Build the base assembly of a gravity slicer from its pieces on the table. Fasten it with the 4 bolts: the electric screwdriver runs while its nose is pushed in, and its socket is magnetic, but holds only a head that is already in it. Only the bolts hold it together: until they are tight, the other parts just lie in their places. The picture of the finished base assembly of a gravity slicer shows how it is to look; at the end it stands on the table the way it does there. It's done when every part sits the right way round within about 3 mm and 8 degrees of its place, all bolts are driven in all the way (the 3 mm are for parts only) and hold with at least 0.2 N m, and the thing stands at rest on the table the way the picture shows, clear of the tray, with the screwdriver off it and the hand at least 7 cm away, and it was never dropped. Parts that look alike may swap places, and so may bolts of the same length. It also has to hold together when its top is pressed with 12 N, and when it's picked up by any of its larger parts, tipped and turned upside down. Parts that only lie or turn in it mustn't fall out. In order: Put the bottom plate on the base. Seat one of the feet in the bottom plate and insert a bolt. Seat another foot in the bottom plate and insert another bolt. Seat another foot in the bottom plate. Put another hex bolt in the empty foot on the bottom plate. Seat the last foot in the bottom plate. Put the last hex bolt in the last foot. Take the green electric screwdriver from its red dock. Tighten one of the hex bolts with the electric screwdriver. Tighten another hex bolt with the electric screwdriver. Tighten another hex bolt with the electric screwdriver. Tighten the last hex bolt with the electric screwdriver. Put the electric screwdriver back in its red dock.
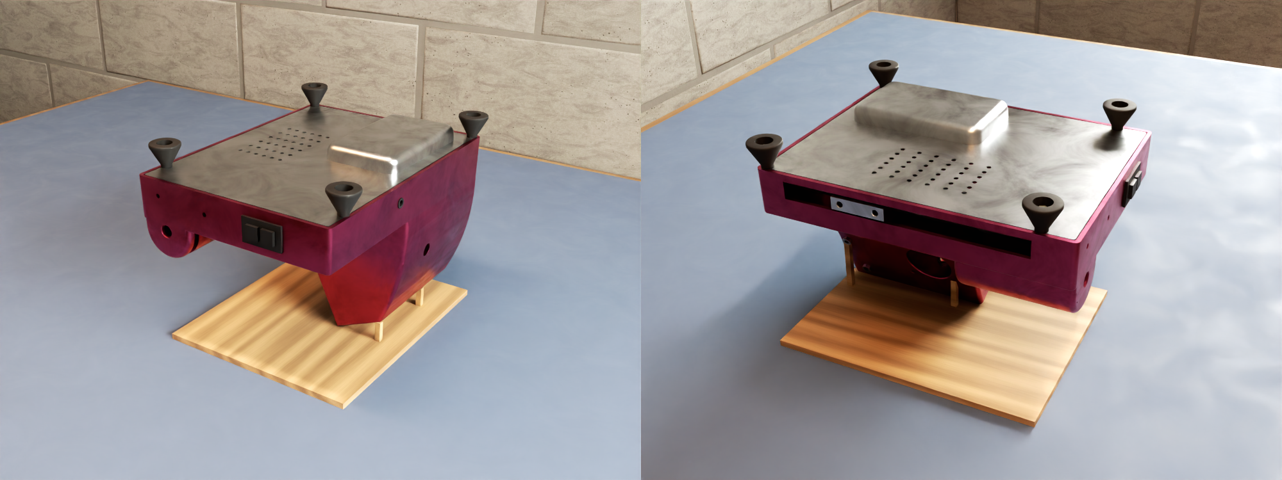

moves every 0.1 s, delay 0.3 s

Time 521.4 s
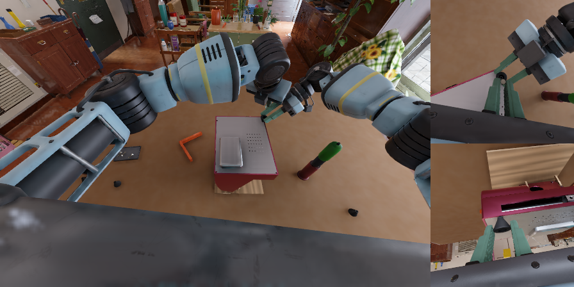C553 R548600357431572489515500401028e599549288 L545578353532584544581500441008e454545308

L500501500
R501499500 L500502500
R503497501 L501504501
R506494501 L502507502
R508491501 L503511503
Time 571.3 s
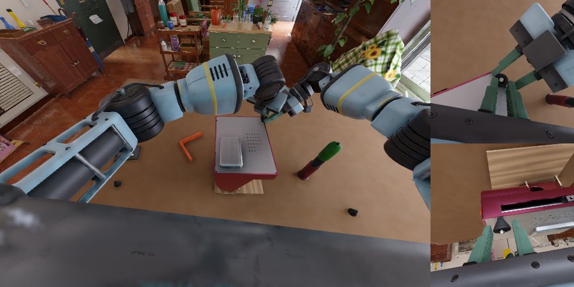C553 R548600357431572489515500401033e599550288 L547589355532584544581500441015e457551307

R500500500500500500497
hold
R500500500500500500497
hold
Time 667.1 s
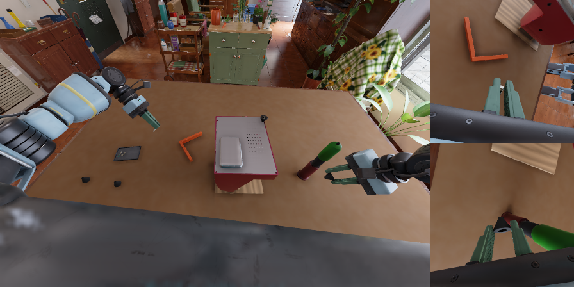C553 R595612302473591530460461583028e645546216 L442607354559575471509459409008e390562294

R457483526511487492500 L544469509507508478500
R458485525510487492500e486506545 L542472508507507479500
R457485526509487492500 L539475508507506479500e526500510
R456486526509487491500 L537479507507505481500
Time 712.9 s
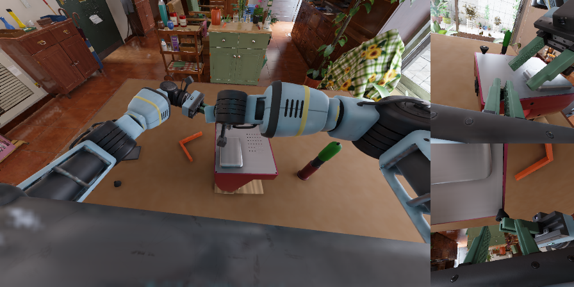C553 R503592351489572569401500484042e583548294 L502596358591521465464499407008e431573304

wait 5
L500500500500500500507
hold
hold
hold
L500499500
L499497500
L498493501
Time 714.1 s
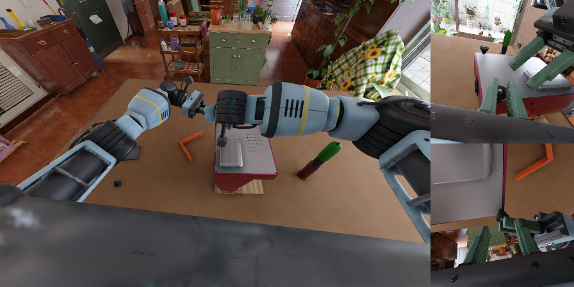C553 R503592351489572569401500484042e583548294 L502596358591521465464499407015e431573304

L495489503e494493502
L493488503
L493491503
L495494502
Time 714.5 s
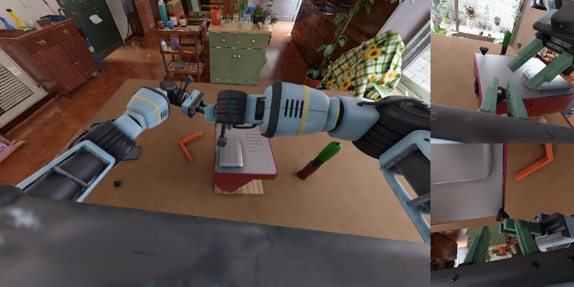C553 R503592351489572568401500484042e583548294 L502594358591521465464499407015e430573304

L497497501
hold
hold
hold
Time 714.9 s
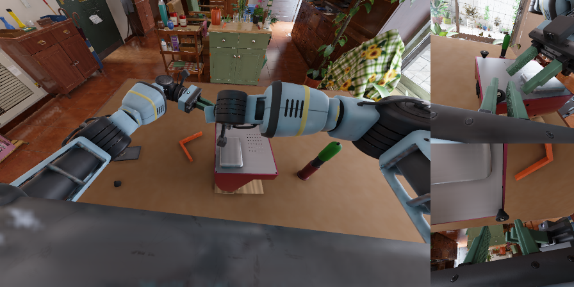C553 R503592351489572569401500484042e583548294 L499590359591521465464500407015e428570305

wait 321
L499499500
L497498501
L494497503501500500500
L490496504501500501500
L485496504502499504506
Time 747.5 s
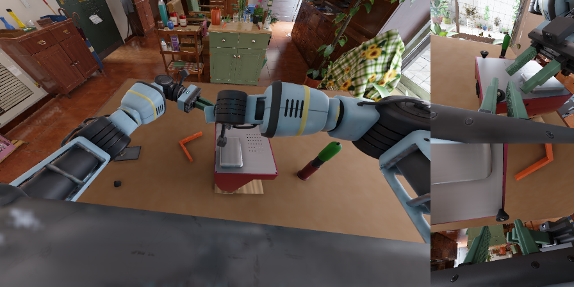C553 R503592351489572569401500484042e583548294 L499590359591521465464499407015e428570304

L480497502505499507500
L477499498509498510500
L475504494512498515500
L472510489513498519505e453494487
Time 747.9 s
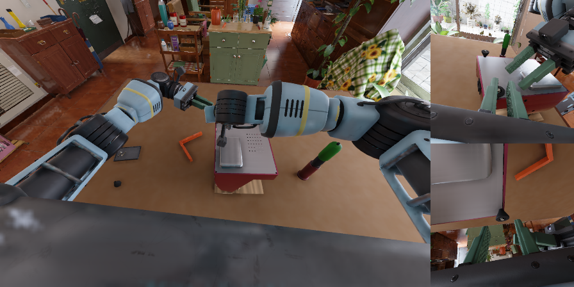C553 R502592351489572568401500484042e583548294 L495588361591524466465500406021e426569305

L469514484515498520500
L466518480515498521503
L463521476515498522500
L462522474515499523504
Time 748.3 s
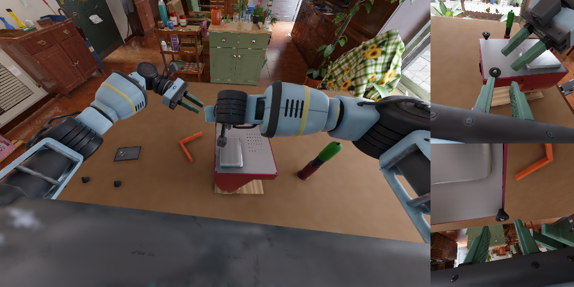C553 R503592351489572569401500484042e583548294 L484590358584548474467508406026e409568301

L462523473515500523500e462485476
L461523473514500523503
L460523473513500523500
L459524472512501523503
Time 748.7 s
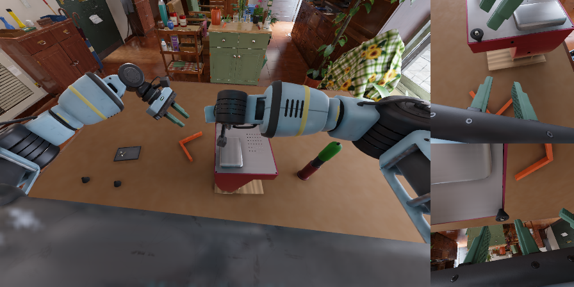C553 R503592351489572569401500484042e583548294 L468599348564577491465518408033e388564291

L459523473511501523500
L458523473511501524503
L458524473511501524500
L458525473510500524500
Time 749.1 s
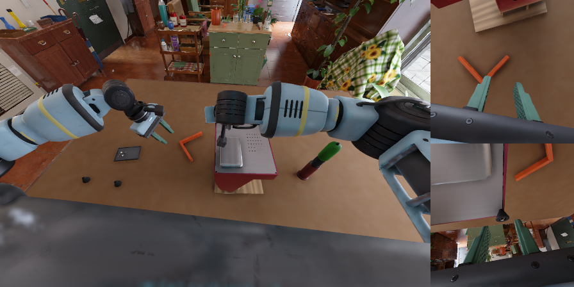C553 R503592351489572568401500484042e583548294 L453608338538592507459523412039e375560281

L458525473510500525500
L458523474509501525500
L459523476508500524500
L462523478508500523504
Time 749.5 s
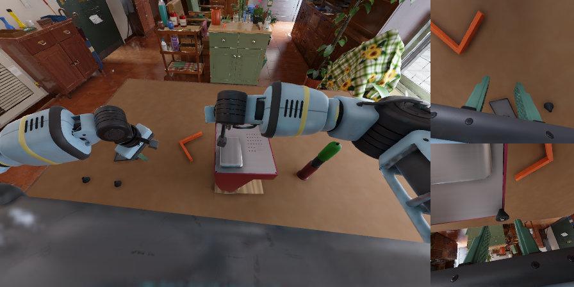C553 R503592351489572569401500484042e583548294 L435618326504597522450522416042e368559271

L465521478507500522500
L469519478506500520500
L473518480505499518500e502511498
L476517483504499515504
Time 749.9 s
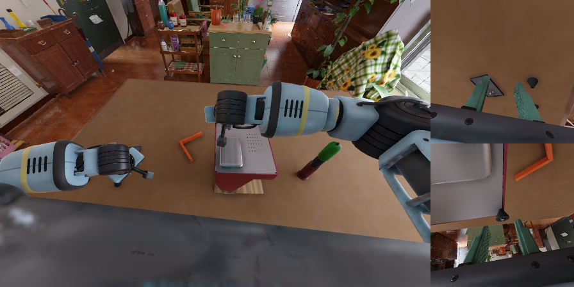C553 R503592351489572569401500484042e583548294 L417629315470589535443513419042e365562266

L479515487503500511497
L483514491502500507500
L487512495501500504500
L491510499
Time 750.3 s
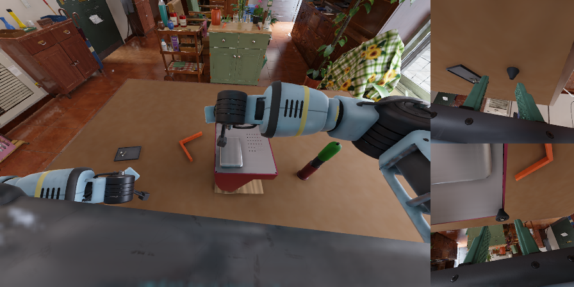C553 R503592351489572568401500484042e583548294 L403638305445572542441503419046e366567264

L495506501
L497503501
hold
hold
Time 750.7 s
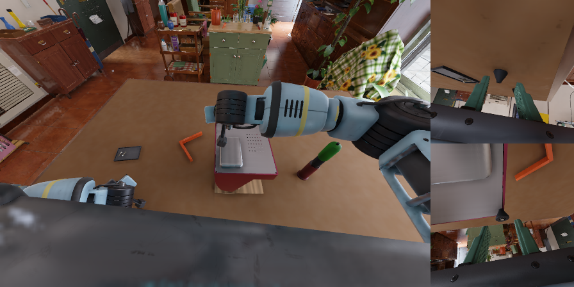C553 R503592351489572569401500484042e583548294 L397643303440567544441500419043e365568262

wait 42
L500501501
L498502503
L496503505
L494505508
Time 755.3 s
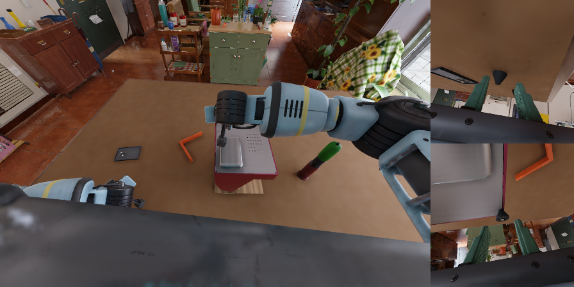C553 R503592351489572569401500484042e583548294 L397644303440567544441500419043e365568261

L493507509
L493507508
L494506505
L496505503
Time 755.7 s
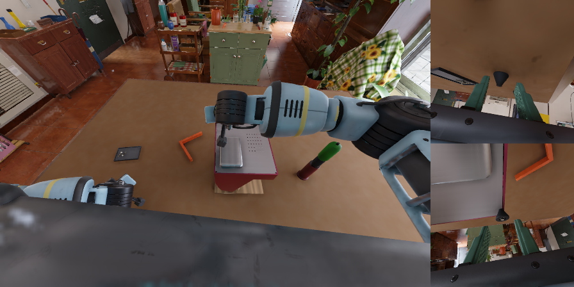C553 R503592351489572569401500484042e583548294 L395645305440567543441500419043e365568262

L498503502500499500497
L499501501
L499500500500500500497
L500500500500500500497
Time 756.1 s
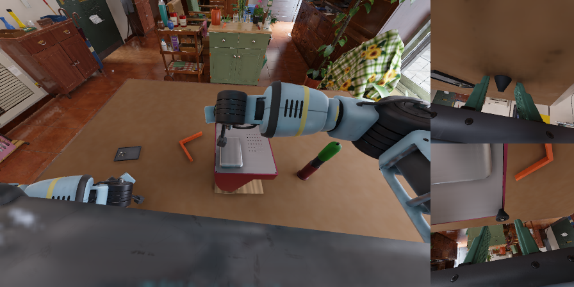C553 R503592351489572569401500484042e583548294 L393648308440567543441500419043e365568262

L500500500500500500497
L500500500500500500497
L500500500500500500497
L500500500500500500497
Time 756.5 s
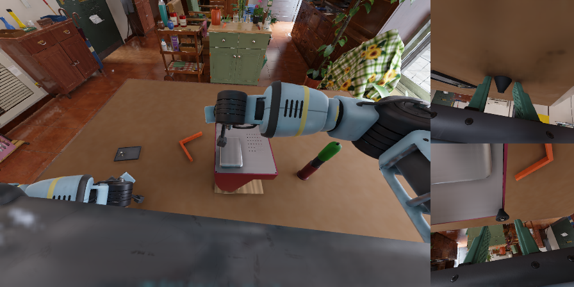C553 R503592351489572569401500484042e583548294 L392648308440567543442500419037e365568262

L500500500500500500497
L500500500500500500497
L500500500500500500497
L500500500500500500497
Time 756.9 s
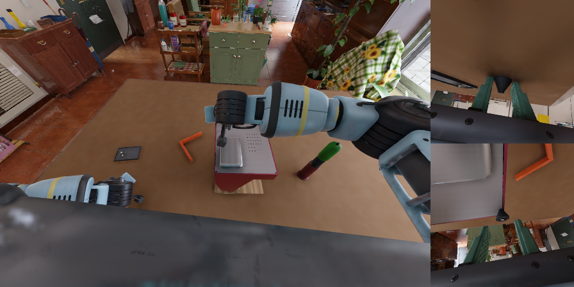C553 R503592351489572569401500484042e583548294 L392648308440567543442500419031e365569262

hold
L500500500500500500497
hold
L500499500497500497500
L499498501494500492500
L498497501489500485500
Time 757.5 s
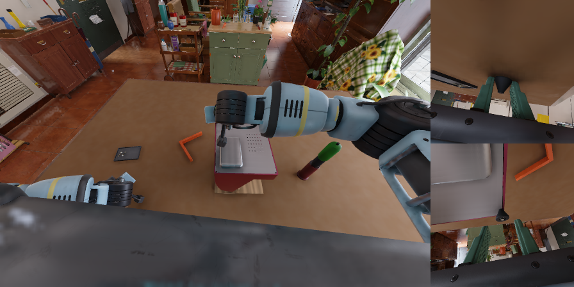C553 R503592351489572569401500484042e583548294 L392648308440567543442500419028e365569262

L499497500485500479500
L500497500482500476500
L500498500481500474500
L500499500481500473500
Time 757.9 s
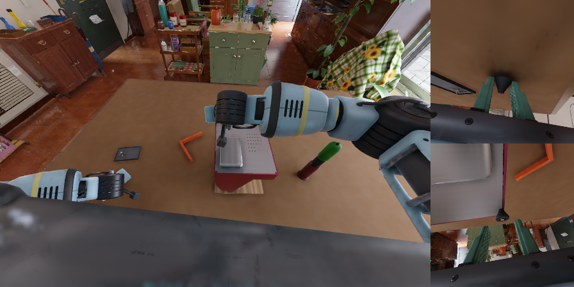C553 R503592351489572569401500484042e583548294 L392647308452581534442499419028e362564259

L500499500481500473500
L500499500481500474500
L501500500481500474500
L502501500481500473500
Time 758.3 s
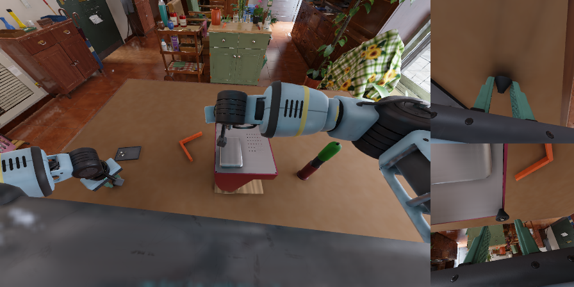C553 R503592351489572569401500484042e583548294 L392647308486599509441499419028e358554252

L502502500481500474500
L502502499482500475500e512516523
L503502499484500477500
L502501500488500482500
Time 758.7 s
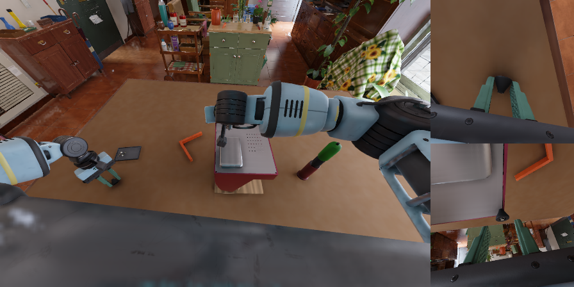C553 R503592351489572568401500484042e583548294 L392647308525595481441499419028e358554254

L501501500492500488516
hold
L500500500499500499500
hold
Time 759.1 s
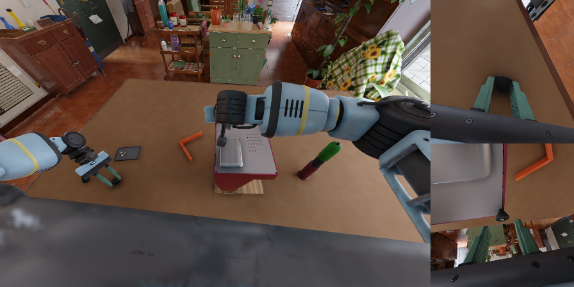C553 R503592351489572569401500484042e583548294 L392647308550579464441500419028e364561263

hold
L500500499501500502500
L500499499503500505500
L500499499508500511500
L500499499513500518500
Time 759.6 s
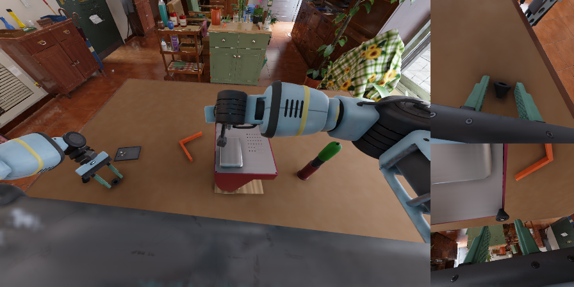C553 R503592351489572569401500484042e583548294 L392647308553575461441500419044e365563265

L500499499517500524500
L500498499519500527504
L501497500520500526500
L501497500519500525497
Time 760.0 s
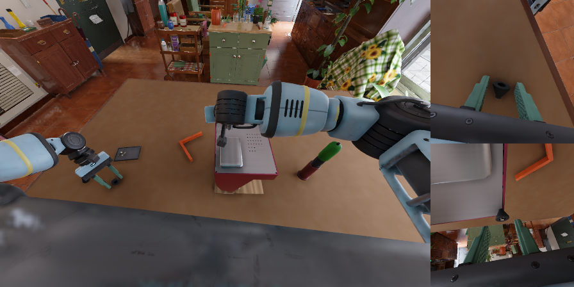C553 R503592351489572568401500484042e583548294 L393647308540587470441499419044e361558259

L500497500518500525500
L500496500518500525500
L500496501515500520500
L500497502511500513500
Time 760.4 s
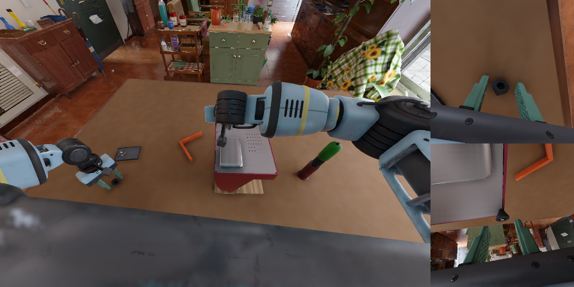C553 R503592351489572569401500484042e583548294 L393646307503600497441499419045e357552252

L499499501505500507500
L500500500502500503504
L500500500
L500500500500500500497
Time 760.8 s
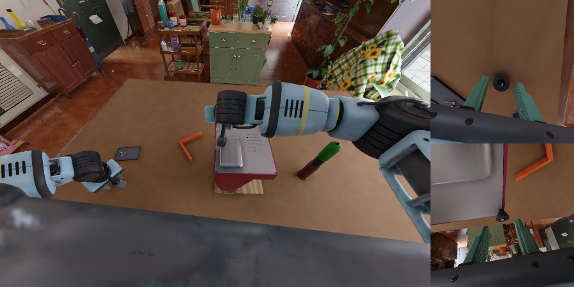C553 R503592351489572568401500484042e583548294 L393645307475595518441500419045e358554252

hold
hold
hold
hold
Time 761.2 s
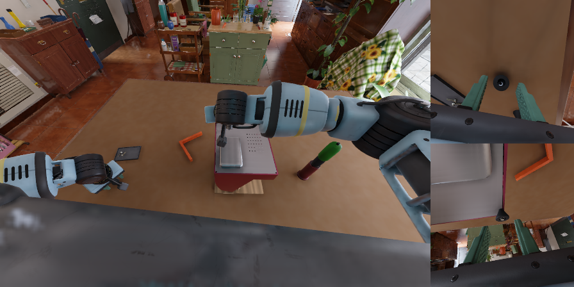C553 R503592351489572569401500484042e583548294 L393645307472594520441500419049e358555253

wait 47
L499501501
L498502502500502500500
L498504502500503500500
L497506502500503500500
L498506502500503499500
L499505501
